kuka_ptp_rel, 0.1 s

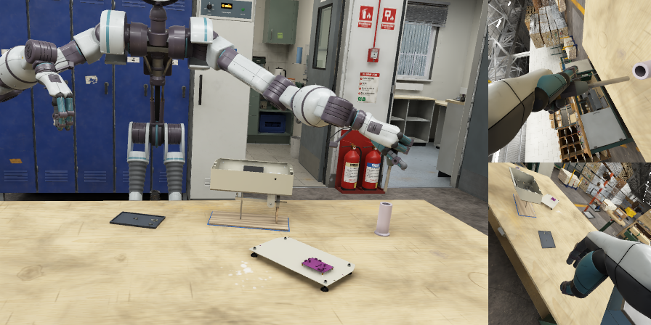R joints 39 60 -16 124 63 -75 10, 598 -303 274, 0 0 -100, 87 50 0, 47, tips 21 24 153, 30 91 155, 6 92 154. L joints 76 40 -42 45 -16 -62 7, 887 786 275, -23 89 -40, -96 -27 -6, 0, tips 84 -118 98, 31 -48 93, 7 -52 83. Torso joints 517. Base. Camera 2123 27 532, -95 19 -24, 18 98 6

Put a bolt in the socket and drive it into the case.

R: GRIP(46.4)
